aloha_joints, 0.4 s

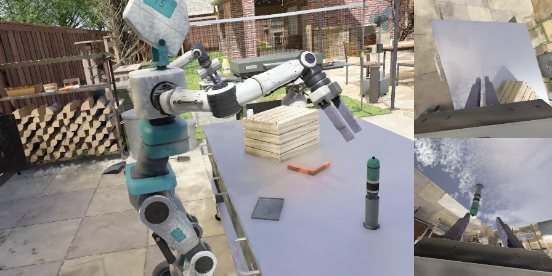R joints 102 71 -89 87 -119 87 -116, 547 -579 1043, 36 -44 -82, 78 63 0, 76. L joints 64 83 -36 122 -102 97 110, 445 425 1067, 48 14 -86, 86 -26 44, 12. Torso joints 343. Base. Camera -107 -1453 1380, 21 93 -29, 96 -25 -11
[1.110, 1.441, -0.623, 2.125, -1.789, 1.695, 1.919, 0.09, 1.774, 1.235, -1.558, 1.513, -2.070, 1.526, -2.018, 0.59, 0.343, 0.000, 0.000, 0.000]

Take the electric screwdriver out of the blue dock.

[1.189, 1.263, -0.686, 2.069, -1.859, 1.765, 1.903, 0.09, 1.780, 1.376, -1.544, 1.590, -2.087, 1.546, -2.019, 0.59, 0.344, 0.000, 0.000, 0.067]
